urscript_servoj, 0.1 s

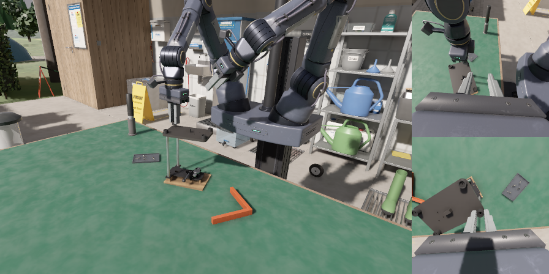R joints -23 36 -13 99 -16 51 23, 467 -126 219, 0 0 -100, 0 -100 0, 17. L joints -18 17 -3 110 33 50 -96, 398 -2 355, 0 -71 -71, -100 0 0, 34. Torso joints 565. Base. Camera 1045 528 501, -70 -61 -37, -66 75 3
servoj([-0.4070, 0.6289, -0.2223, 1.7304, -0.2720, 0.8896, 0.4035]) # right
rq_move(217) # right
servoj([-0.3193, 0.3053, -0.0457, 1.9201, 0.5794, 0.8751, -1.6682]) # left
rq_move(175) # left
set_torso([0.565])
set_base([0.000, 0.000, 0.0000])

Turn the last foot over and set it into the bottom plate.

servoj([-0.4023, 0.6404, -0.2229, 1.7360, -0.2730, 0.8707, 0.4042]) # right
rq_move(254) # right
